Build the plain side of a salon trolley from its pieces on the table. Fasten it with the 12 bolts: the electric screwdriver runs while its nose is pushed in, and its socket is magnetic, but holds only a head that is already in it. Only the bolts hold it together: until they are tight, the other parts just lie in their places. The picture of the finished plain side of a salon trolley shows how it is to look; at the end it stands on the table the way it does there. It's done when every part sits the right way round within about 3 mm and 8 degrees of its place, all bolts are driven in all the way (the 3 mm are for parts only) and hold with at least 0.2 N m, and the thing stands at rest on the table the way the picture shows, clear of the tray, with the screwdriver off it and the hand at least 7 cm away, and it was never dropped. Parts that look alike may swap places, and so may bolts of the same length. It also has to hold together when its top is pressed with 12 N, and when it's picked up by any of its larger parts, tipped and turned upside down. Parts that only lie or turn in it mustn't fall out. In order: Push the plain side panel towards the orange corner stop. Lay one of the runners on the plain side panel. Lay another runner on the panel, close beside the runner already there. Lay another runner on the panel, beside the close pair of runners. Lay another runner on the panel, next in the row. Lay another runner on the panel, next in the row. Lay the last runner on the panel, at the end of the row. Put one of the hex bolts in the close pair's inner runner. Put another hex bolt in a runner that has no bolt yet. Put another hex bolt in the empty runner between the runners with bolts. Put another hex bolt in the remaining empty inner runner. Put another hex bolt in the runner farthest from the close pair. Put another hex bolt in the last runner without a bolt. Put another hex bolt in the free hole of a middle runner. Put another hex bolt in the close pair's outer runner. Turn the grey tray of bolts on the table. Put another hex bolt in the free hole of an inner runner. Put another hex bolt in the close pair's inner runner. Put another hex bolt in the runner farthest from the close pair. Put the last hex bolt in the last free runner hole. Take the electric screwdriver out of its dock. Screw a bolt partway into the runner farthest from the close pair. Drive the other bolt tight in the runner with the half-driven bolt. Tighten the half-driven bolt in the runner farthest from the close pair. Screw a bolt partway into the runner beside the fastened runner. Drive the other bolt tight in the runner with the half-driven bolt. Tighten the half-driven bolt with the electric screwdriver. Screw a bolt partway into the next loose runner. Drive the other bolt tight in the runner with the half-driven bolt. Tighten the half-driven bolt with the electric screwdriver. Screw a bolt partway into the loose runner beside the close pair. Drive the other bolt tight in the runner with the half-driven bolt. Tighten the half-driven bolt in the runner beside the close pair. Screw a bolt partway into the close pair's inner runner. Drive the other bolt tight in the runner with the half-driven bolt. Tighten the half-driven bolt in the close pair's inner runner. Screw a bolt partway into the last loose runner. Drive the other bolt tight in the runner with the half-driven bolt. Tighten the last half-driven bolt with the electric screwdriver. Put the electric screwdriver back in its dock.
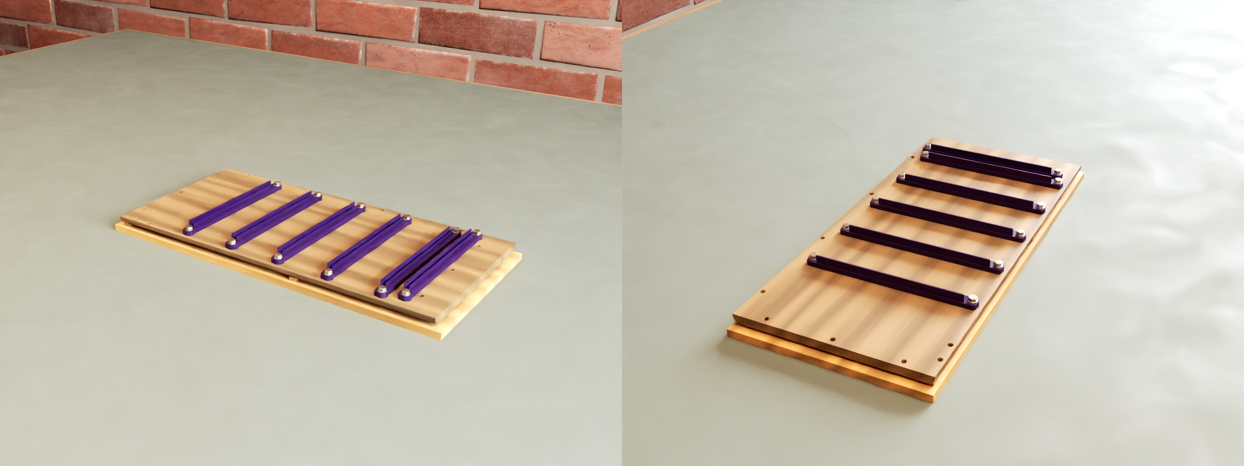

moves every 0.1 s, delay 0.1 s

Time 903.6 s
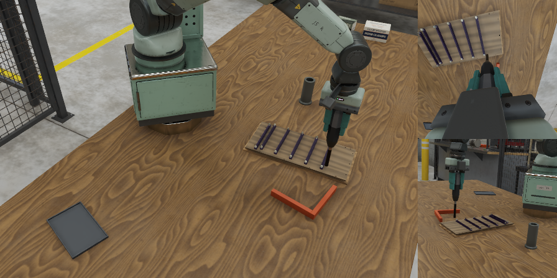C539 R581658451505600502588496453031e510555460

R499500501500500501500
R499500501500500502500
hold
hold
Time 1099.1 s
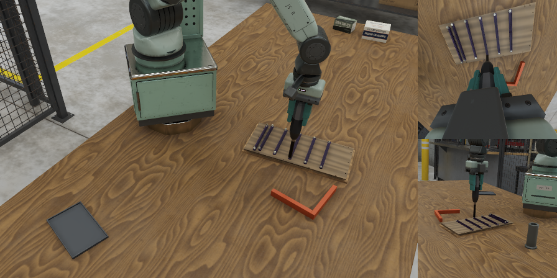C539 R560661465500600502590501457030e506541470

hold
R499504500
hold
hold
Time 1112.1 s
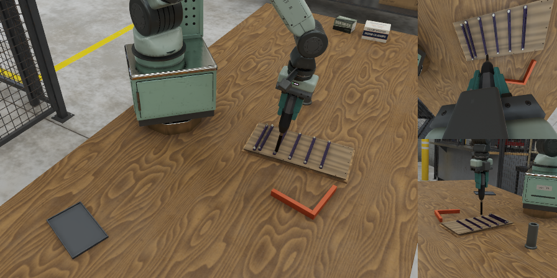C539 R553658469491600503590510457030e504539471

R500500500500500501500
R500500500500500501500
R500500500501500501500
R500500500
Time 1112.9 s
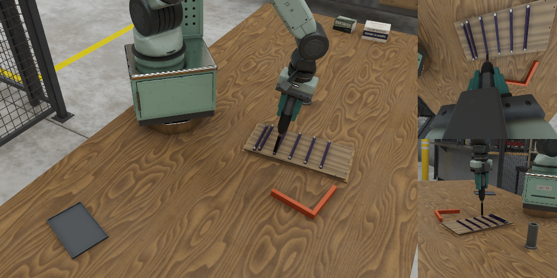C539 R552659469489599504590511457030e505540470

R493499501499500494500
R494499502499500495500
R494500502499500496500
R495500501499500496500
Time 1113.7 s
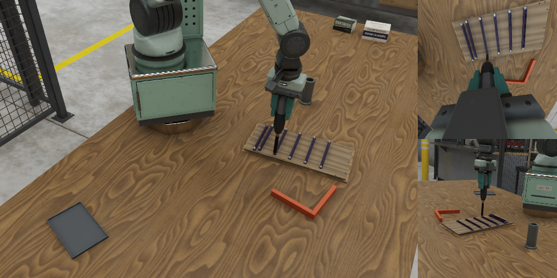C539 R549659470501600502590500457030e499535473

hold
hold
hold
hold
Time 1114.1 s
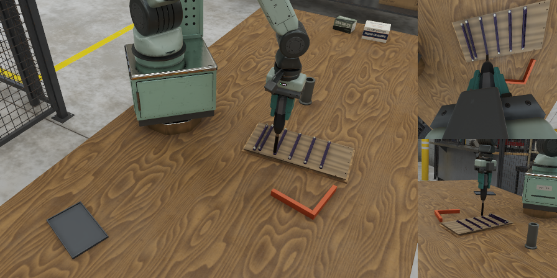C539 R548659470501600502590500457030e499535473

hold
R500501499
R500502499
R500503500
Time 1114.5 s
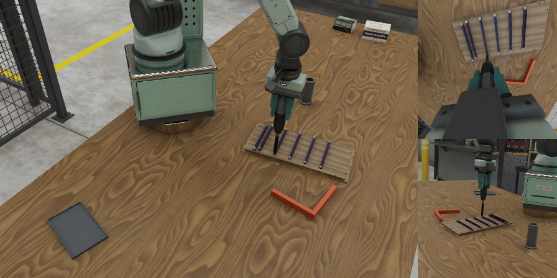C539 R549659469501600502590500457030e499535472

R499504500
hold
hold
hold
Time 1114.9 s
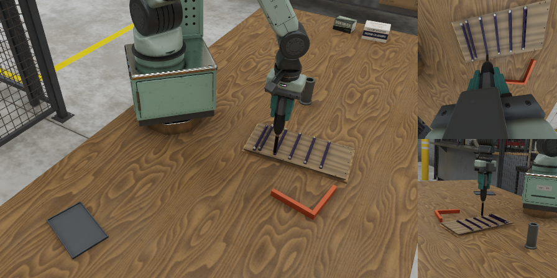C539 R549660470501600502590500457030e500536472

hold
hold
hold
hold
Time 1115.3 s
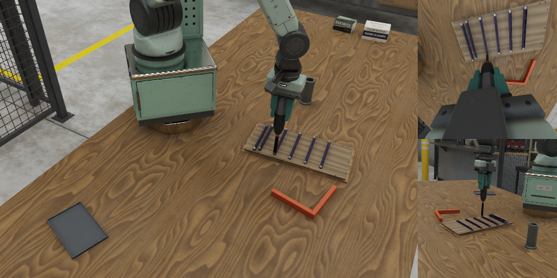C539 R549660470501600502590500457030e500536472

hold
hold
hold
hold
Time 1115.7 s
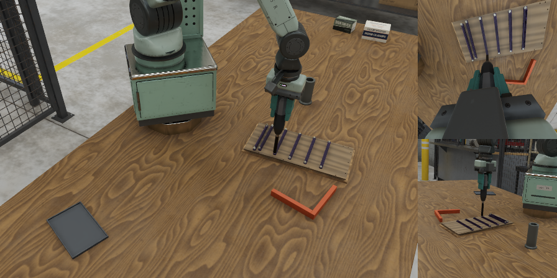C539 R549660470501600502590500457030e500536472

hold
hold
hold
hold
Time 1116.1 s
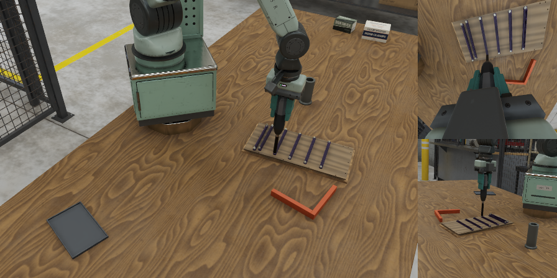C539 R549660470501600502590500457030e500536472

R500500500
hold
hold
hold
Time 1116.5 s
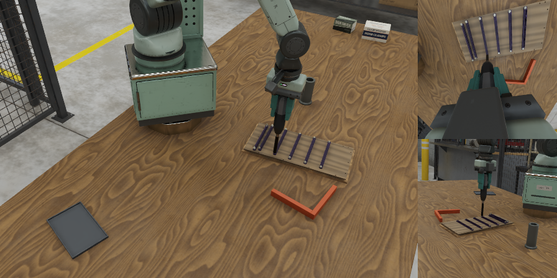C539 R549660470501600502590500457030e499535472

hold
hold
Re499502497
hold
R499501499
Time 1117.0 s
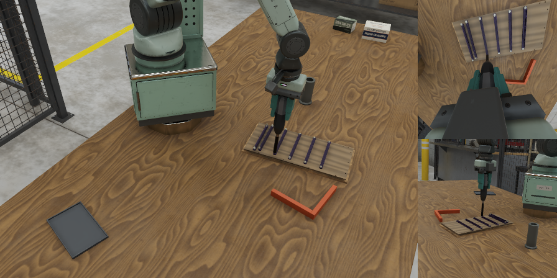C539 R549660470501600502590500457030e499536472

R501501498501500501500
R503501497502500503500
R508502493506500507500
R513503487510500510500
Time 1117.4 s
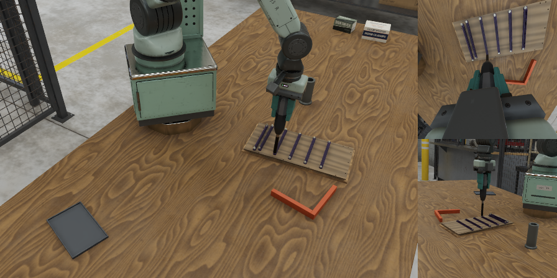C539 R549660469499600504590503457030e499537470

R515505484513501512500
R516506483514501513500
R514507485513500512500
R512507487511500509500
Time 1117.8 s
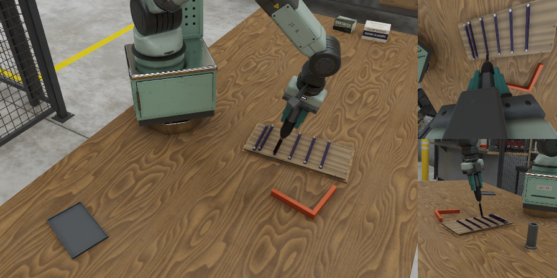C539 R556661462479595525587530460030e507556456

R508505492507500506500
hold
R501499499500500500500
R501496499
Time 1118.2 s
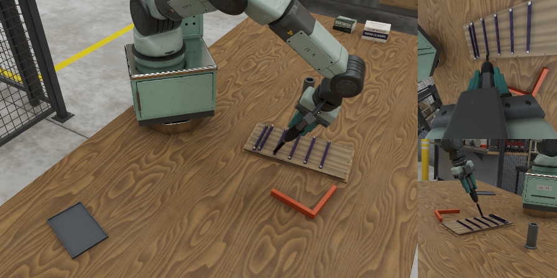C539 R559662459472590533584540463030e510563454

R499493502498500498500
R496491506495500496500
R495491510494500494500
R496493515494500494500
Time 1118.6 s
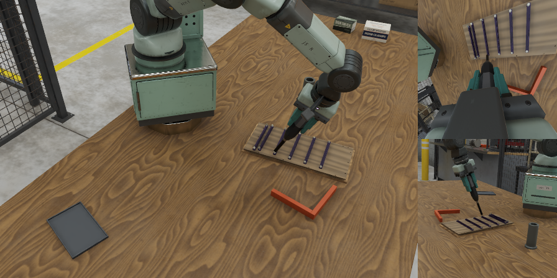C539 R558660460475592529585536462030e508558455

R499495525494500495500
R503495537494499494500
R506495543494499494500
R507496547494500494500
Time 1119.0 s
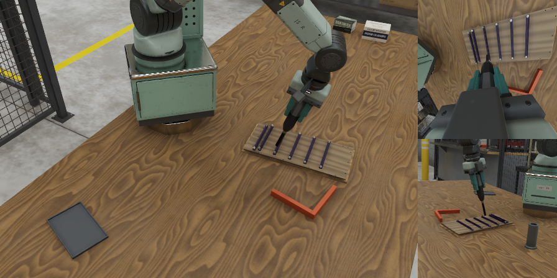C539 R558658471483596520588524459030e506548462

R507497548494500494500
R506498546494500494500
R503497540494500494500
R500497527494500495500
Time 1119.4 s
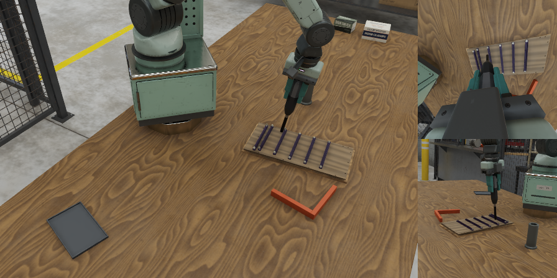C539 R561658493494599510590510458030e510538479

R499497516496500496500
R499498506498500498500
hold
hold
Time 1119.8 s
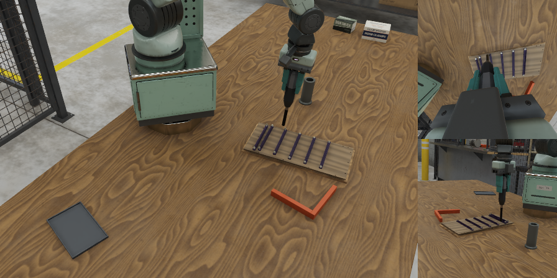C539 R561657499498600504590503457030e511535484

hold
hold
hold
hold
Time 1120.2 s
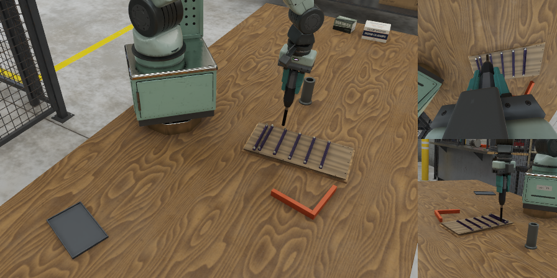C539 R561657499498600504590503457030e511535484

hold
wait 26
R499499500
hold
hold
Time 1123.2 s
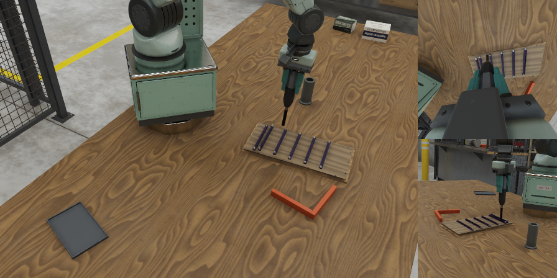C539 R560657499498600504590503457030e510535484

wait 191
R498499502499500498500
R494499505497500496500
R492500506495500494500
R492500507495500494500
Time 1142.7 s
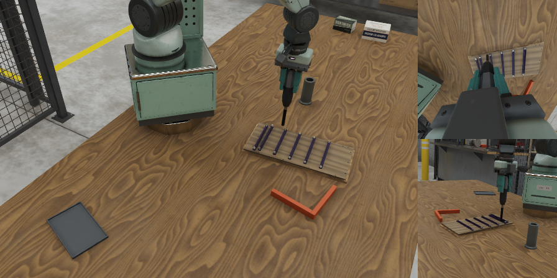C539 R559657500502600501590498457030e510534487

R494500505496500496500
hold
hold
hold
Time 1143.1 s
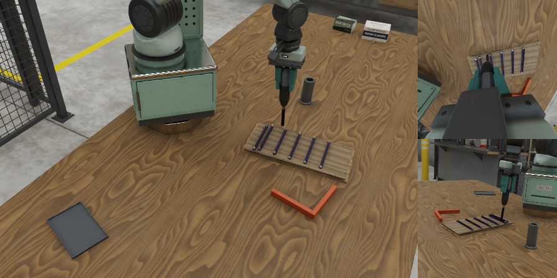C539 R557657502507600497590492457030e509530494

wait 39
R501499499
R501500499
R501500499
R501500499
